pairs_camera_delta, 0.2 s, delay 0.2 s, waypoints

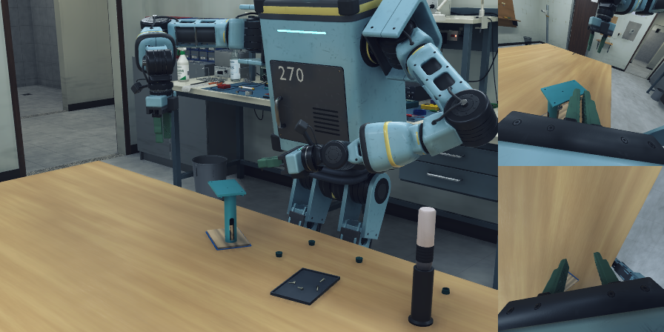R -241 -84 1883, 2 96 26, 27 -26 93, 48. L 38 -8 1681, -84 8 53, 50 -25 83, 6. Base. Camera 650, -1 -96 -27

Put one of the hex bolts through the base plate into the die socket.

R: position x=+0 y=+1 z=-1 | L: position x=-25 y=+24 z=+4 rotation rx=+0.1 ry=+0.3 rz=+0.3 grip=-6 | base forward=+0 left=+0 turn_left=+0.0
